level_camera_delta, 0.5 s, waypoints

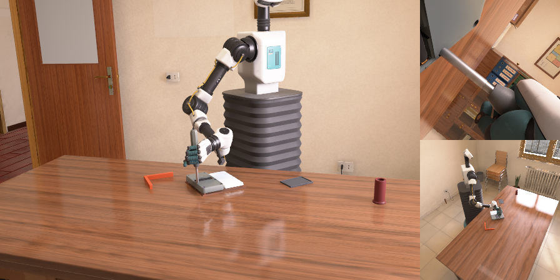R -139 517 1712, -99 13 -9, 11 15 -98, 0, tips 35 64 103, 20 38 68, 5 37 68, -9 33 64, -22 31 61. Base. Camera 653, -1 25 97, 100 4 0

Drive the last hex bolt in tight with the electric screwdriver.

R501503501500500501500t499501499i501507491m499509490r499510489l500508487
